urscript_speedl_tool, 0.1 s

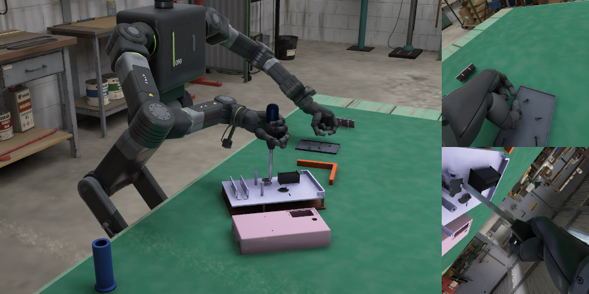R 153 530 1370, 27 10 -96, 95 14 28, 0, tips 16 48 122, 23 58 124, 5 52 124, -10 37 75, -23 36 73. L 378 685 1826, 13 93 -33, -93 -1 -38, 2, tips 17 -35 107, 18 -60 108, 7 -44 74, -10 -40 66, -22 -39 60. Base. Camera 719, 0 37 93, 100 1 0

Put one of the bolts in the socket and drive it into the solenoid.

speedl(in_tool([0.006, -0.002, -0.002, 0.00, 0.00, 0.00]), a=5) # right
rq_move(254) # right
set_thumb([0.000, 0.000, 0.000]) # right
set_index([0.000, 0.000, 0.000]) # right
set_middle([0.000, 0.000, 0.000]) # right
set_ring([0.000, 0.000, 0.000]) # right
set_little([0.000, 0.000, 0.000]) # right
speedl(in_tool([0.000, 0.000, 0.000, 0.00, 0.00, 0.00]), a=5) # left
rq_move(249) # left
set_thumb([0.000, 0.000, 0.000]) # left
set_index([0.000, 0.000, 0.000]) # left
set_middle([0.000, 0.000, 0.000]) # left
set_ring([0.000, 0.000, 0.000]) # left
set_little([0.000, 0.000, 0.000]) # left
set_base([0.000, 0.000, 0.00])
